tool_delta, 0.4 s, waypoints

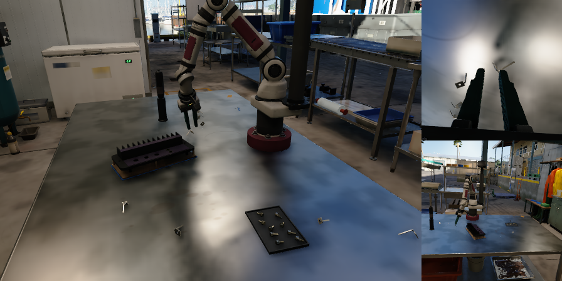R -88 438 1178, 5 93 37, -92 19 -34, 21. Camera 480, -1 40 92, 100 2 0

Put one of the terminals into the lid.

R495497502493527541500
